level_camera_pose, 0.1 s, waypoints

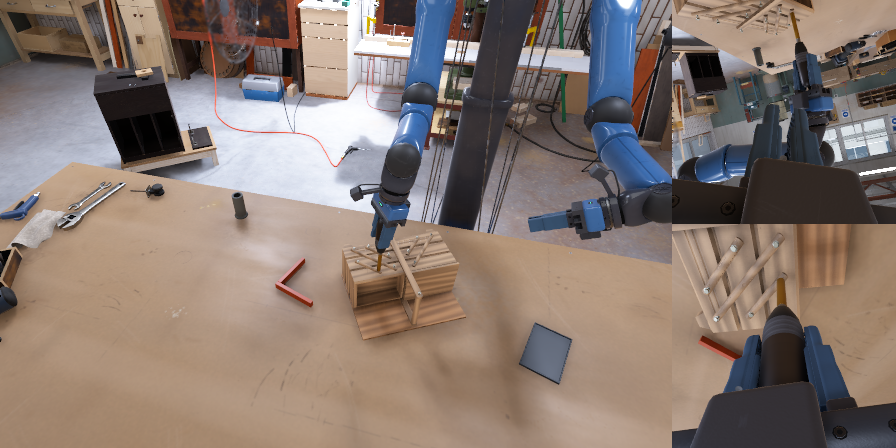R 103 697 729, -16 99 -5, 33 0 -94, 34. L 428 589 656, -84 47 28, -48 -40 -78, 10. Base. Camera 948, -1 67 75, 100 1 0
R526674432484599495533500406034 L607647414416547528452460422010 B500500500

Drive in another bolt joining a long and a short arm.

R526675432484599495533501406000 L607647414416547527452459422010 B500500501
